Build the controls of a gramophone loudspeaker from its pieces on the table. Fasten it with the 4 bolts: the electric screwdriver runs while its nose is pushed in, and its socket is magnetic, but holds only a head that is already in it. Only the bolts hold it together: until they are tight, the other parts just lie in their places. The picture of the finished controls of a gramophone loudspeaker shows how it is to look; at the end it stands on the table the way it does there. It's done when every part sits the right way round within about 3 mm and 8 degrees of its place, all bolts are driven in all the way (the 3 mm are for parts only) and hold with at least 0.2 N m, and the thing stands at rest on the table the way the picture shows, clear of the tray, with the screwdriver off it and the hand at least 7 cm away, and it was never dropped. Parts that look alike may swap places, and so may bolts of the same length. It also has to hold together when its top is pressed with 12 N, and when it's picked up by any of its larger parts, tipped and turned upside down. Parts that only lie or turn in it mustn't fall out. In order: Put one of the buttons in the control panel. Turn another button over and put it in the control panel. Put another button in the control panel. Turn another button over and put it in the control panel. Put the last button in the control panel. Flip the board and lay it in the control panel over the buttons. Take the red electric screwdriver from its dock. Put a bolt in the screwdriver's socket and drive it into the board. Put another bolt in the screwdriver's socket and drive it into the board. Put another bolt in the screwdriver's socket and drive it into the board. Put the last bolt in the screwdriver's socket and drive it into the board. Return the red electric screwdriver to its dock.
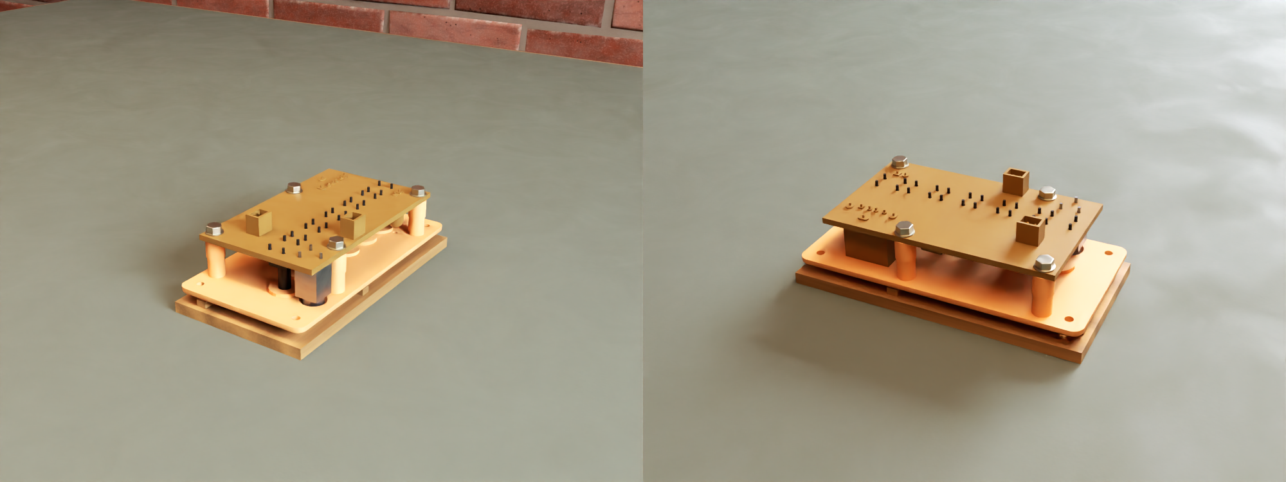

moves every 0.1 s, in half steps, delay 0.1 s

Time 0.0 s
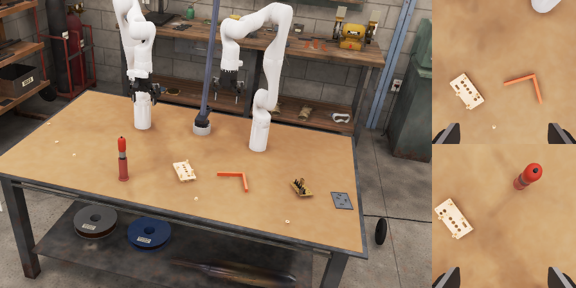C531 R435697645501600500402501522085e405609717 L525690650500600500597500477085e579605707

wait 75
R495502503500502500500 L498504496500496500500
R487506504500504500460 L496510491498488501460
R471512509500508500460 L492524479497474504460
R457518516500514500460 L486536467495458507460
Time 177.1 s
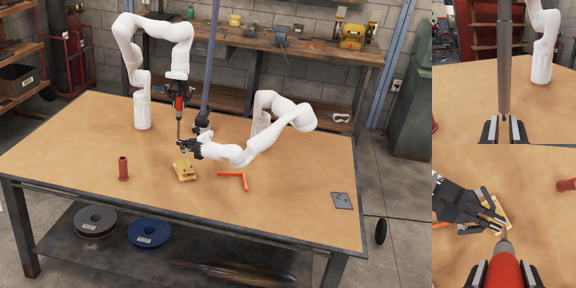C531 R474693638501600500401501515034e411625682 L477739636423521561562500578021e603683609

R500500500 L500500500
L505506496
L507516492496506497500
L507534488492512493500
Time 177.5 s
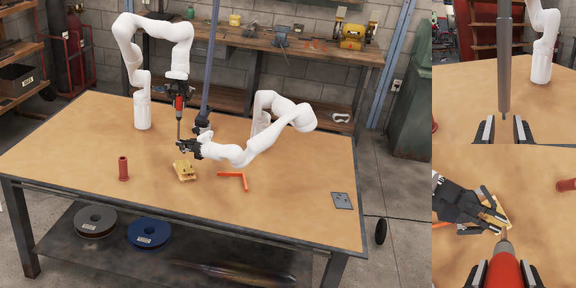C531 R474693639501600500401501515034e411625682 L477739636424521561562500578020e603683609

R500502500 L504550489488518488488
R500506500 L506570488484524485500
R498514501500502500500e490506494 L506580490484526485500
R498524501 L504582494487522486500
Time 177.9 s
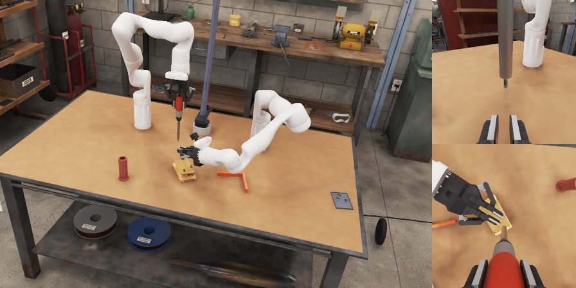C531 R474694639501600500401501515034e411625682 L479749634433532567571501570004e594683606

R501538502500502500500 L500574496490518489500
R501548502500504500500 L497558499495512494500
R500558500 L499542498496504497500
R500566500501504497500 L500528500
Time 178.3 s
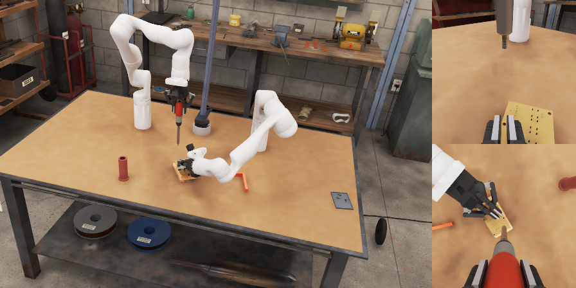C531 R474702639500600500401500517034e409627681 L479764632445541573580500560006e582689604

R502568499501504497500 L499516498499500498500
R500564500500504500500 L500512500
R498556501500504500500
R499546503
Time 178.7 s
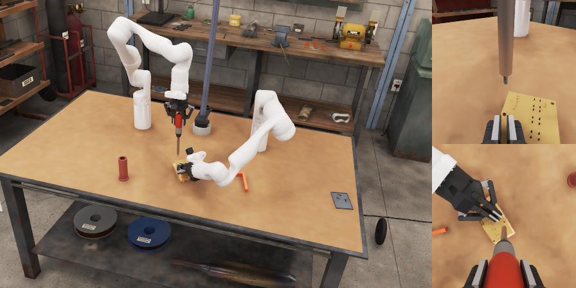C531 R474716639501600500402501520034e407629678 L479768632446542573580500560006e581691603

R497534499500502500500
R500522500500502500500
R501512502
R502502499
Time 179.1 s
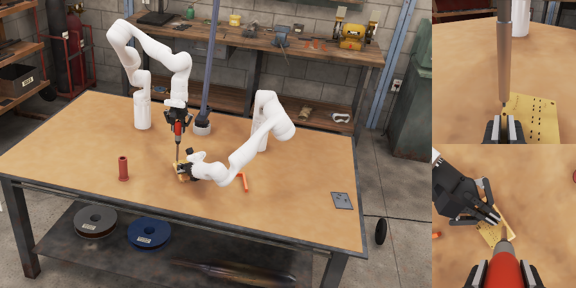C531 R474725639501600501402501522034e407631676 L479768632446542573580500560006e581691603

hold
hold
hold
hold
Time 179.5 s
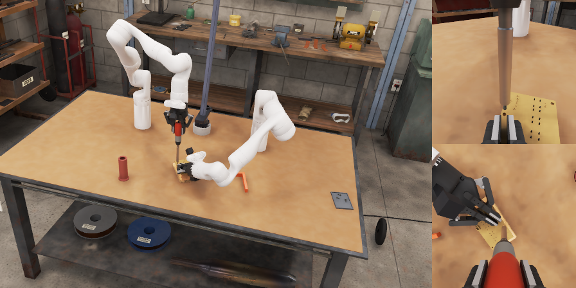C531 R474725639501600500402501522034e407631675 L479768632446542573580500560006e581691603

hold
hold
hold
hold
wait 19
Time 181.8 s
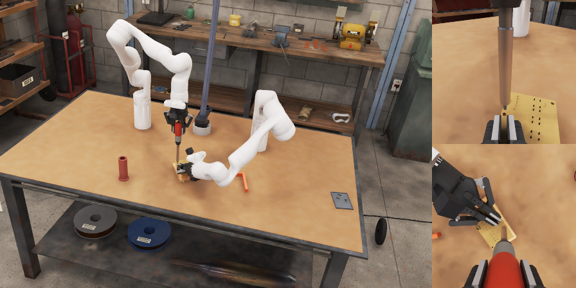C531 R474725639501600500402501522034e407631675 L479768632446542573580500560006e581691603

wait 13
R500500500
R500504500
R499506498
R499506498
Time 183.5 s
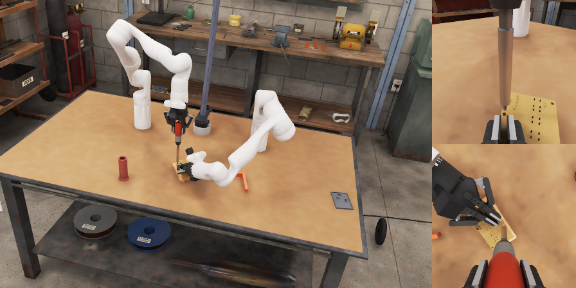C531 R474726639501600500402501522034e407631675 L479768632446542573580500560006e581691603

R501506497
R501506497
R500504500
hold
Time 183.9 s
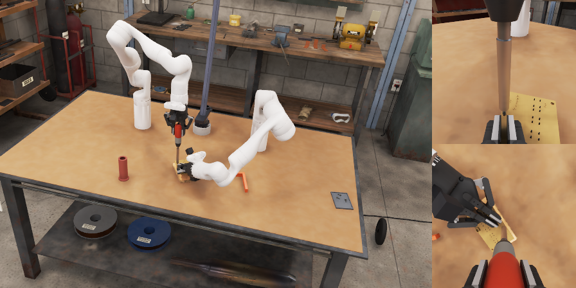C531 R474727638501600501402501522034e407632674 L479768632446542573580500560006e581691603

R501498502
R501498502
R499498503
R496500500
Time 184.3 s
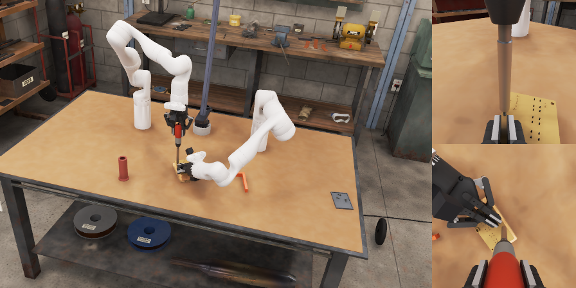C531 R474728638501600500402501522034e407632675 L479768632446542573580500560006e581691603

R496498497
R501500497
hold
R504500503
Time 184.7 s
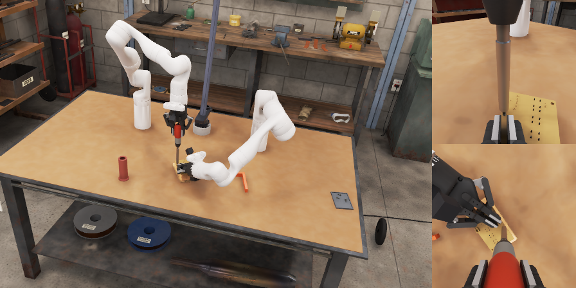C531 R474728638502600501402501522034e406632674 L479768632446542573580500560006e581691603

R502498504
R499498503
R496498500
hold
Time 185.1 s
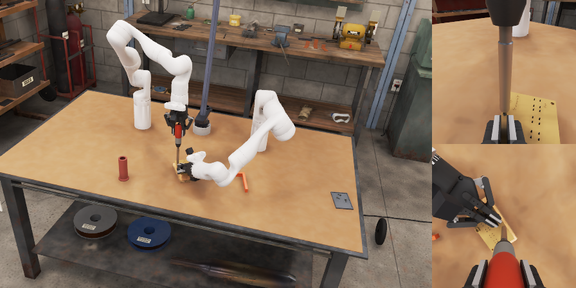C531 R474728639501600500402501522034e407632675 L479768632446542573580500560006e581691603

R499500498
R502500499
R503498501
R501500502
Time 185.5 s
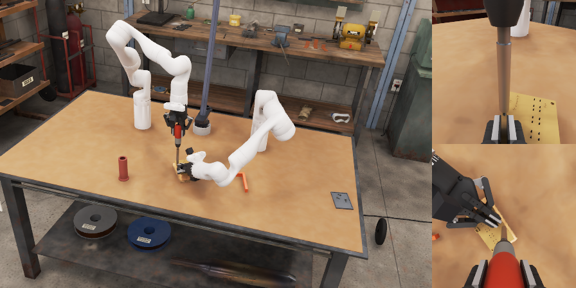C531 R474728638501600500402501522034e407632674 L479768632446542573580500560006e581691603

hold
hold
hold
hold
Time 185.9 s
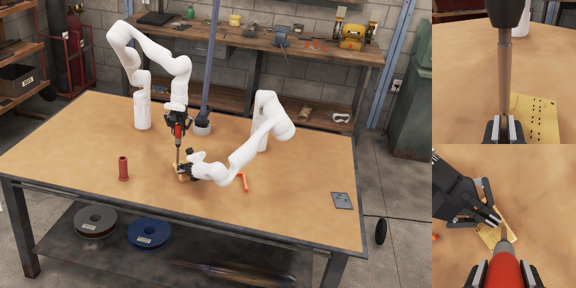C531 R474728639501600500402501522034e407632675 L479768632446542573580500560006e581691603

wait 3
R500500500
R500502500
R500506500
R500510500
R500512500
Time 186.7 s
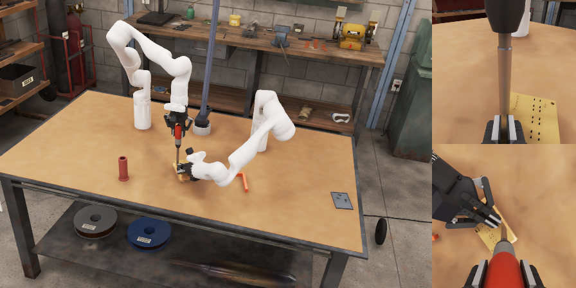C531 R474729639501600500402501522034e407632674 L479768632446542573580500560006e581691603

R500514500
R498516501
R497514499
R497514499
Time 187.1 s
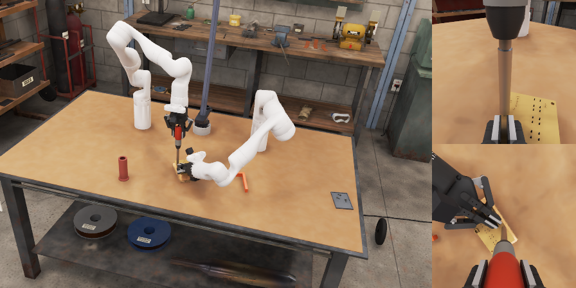C531 R474730638501600500402501522034e407633674 L479768632446542573580500560006e581691603

hold
R498516501
hold
R498518501
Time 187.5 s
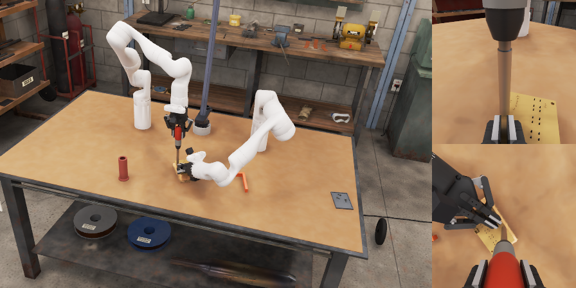C531 R474730638501600500402501522034e407633674 L479768632446542573580500560006e581691603

hold
R500518500
R500520500
R498520501
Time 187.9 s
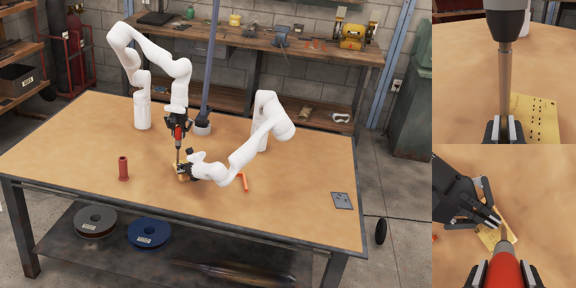C531 R475731638501600500402501522034e407633674 L479768632446542573580500560006e581691603

hold
R498520501
hold
R498520501
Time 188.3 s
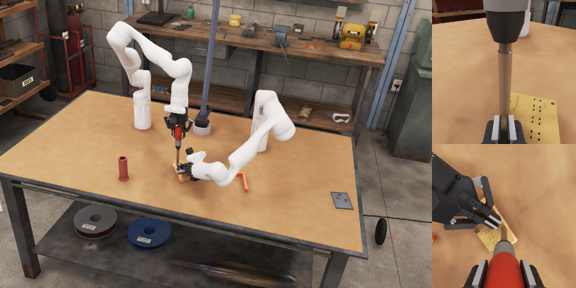C531 R475731638501600500402501522034e407633674 L479768632446542573580500560006e581691603

hold
hold
hold
hold
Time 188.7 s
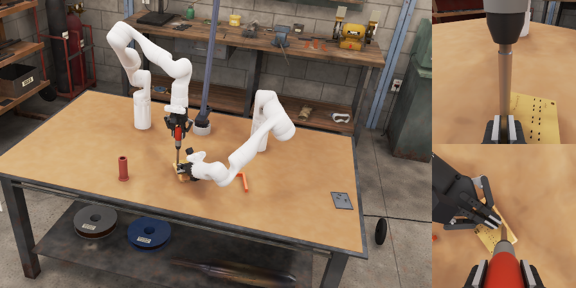C531 R475731638501600500402501522034e407633673 L479768632446542573580500560006e581691603

hold
hold
hold
hold
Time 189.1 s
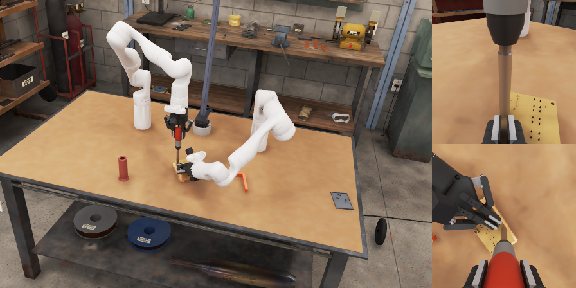C531 R475731638501600500402501522034e407633673 L479768632446542573580500560006e581691603

hold
hold
hold
hold
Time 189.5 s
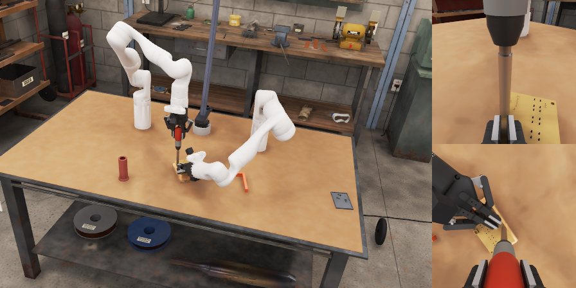C531 R475731638501600500402501522034e407633673 L479768632446542573580500560006e581691603

hold
hold
hold
R498514501
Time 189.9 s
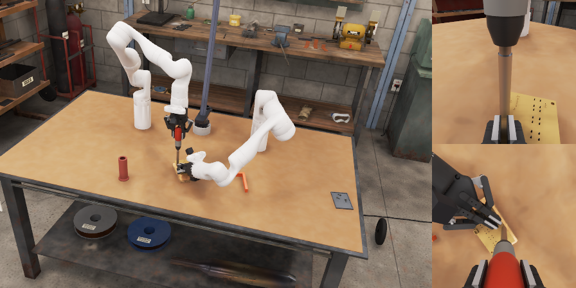C531 R474731638501600500402501522034e407633673 L479768632446542573580500560006e581691603

R500508500
R500502500
R500494500
R500488500
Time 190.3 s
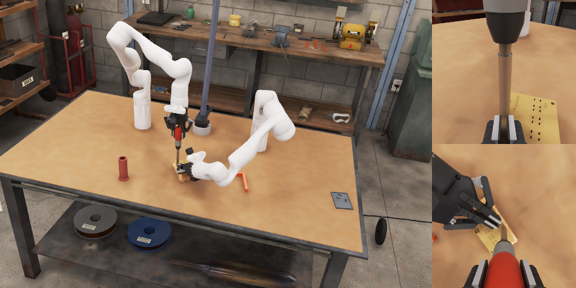C531 R474731638501600500402501522034e407633673 L479768632446542573580500560006e581691603

R500480500
R500470500
R500468500
R497476499
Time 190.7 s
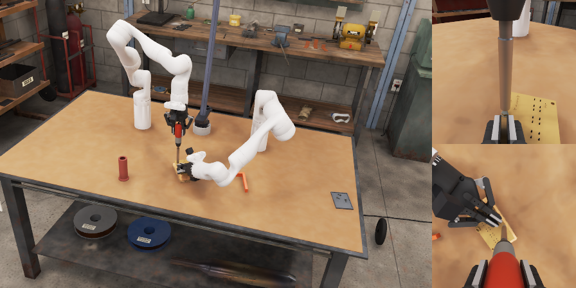C531 R474726638501600500402501522034e407632675 L479768632446542573580500560006e581691603

R499482498
R500488500
hold
hold
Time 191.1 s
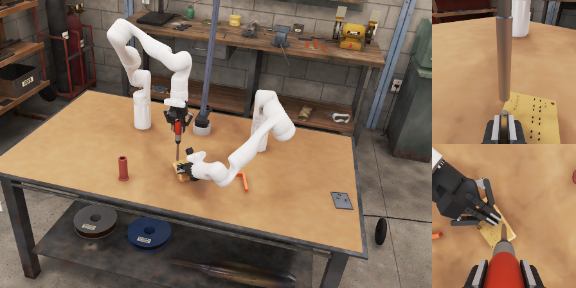C531 R474723638501600500402501522034e407631676 L479768632446542573580500560006e581691603

R500498500
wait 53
L502504499
L503496496
L508486494
L515474490497500499500e508468507
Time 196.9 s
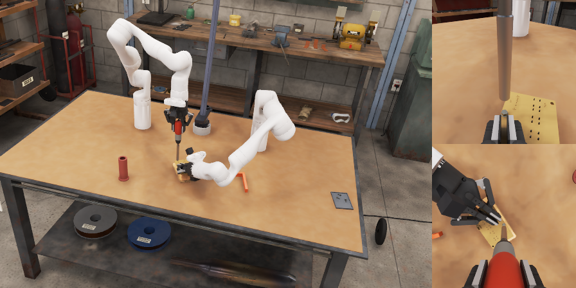C531 R474723638501600500402501522034e407631676 L479768632446542573580500560006e581691603

L526466490496500497500
L540464487497498495500
L560470482496496491504
L577478481492498488500
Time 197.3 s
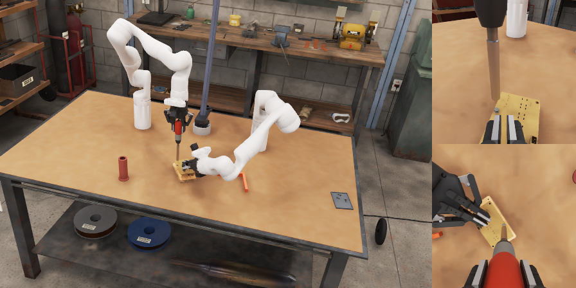C531 R474723638501600500402501522034e407631676 L486761629446545571579499561006e585683605

L592484483490498485500
L601490485491496482500
L607494486491494482500
L608496486490496483500
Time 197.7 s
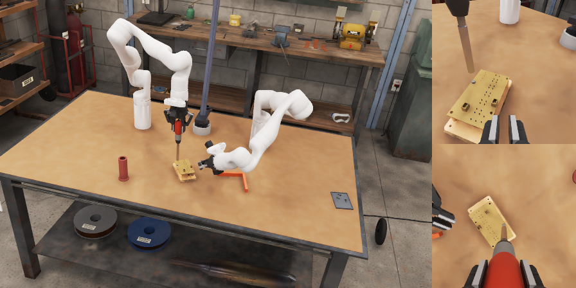C531 R474723638501600500402501522034e407631676 L506758626450556566577494563010e596670611

L608498484490496483500
L606500485489496481500
L606500485489494481500
L608498488490494483500
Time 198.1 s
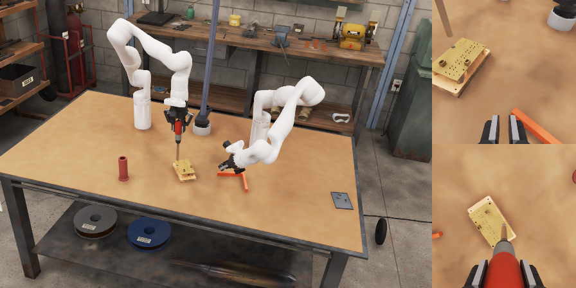C531 R474723638501600500402501522034e407631676 L529758623455567559573490567010e607658620

L611498486488494484500
L609498487488494484500
L606500485490494483500
L602502486490494483500
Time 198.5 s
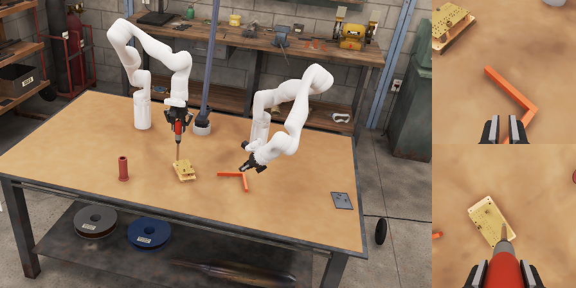C531 R474723638501600500402501522034e407631676 L553757620461577551568488572010e615648631

L602502486488494484500
L604504485488494484500
L606504485488492484500
L608504484488492484500
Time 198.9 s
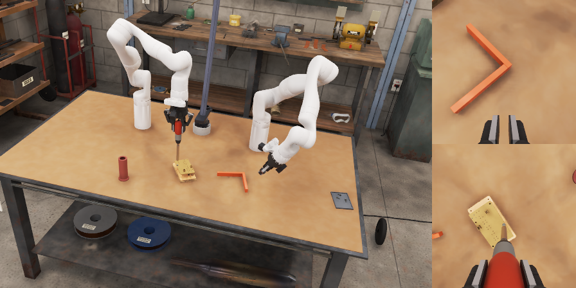C531 R474723638501600500402501522034e407631676 L575758617468585542563486576010e621642640

L608504486488492484500
L607506486488492484500
L608506484486492485500
L608506486486492485500
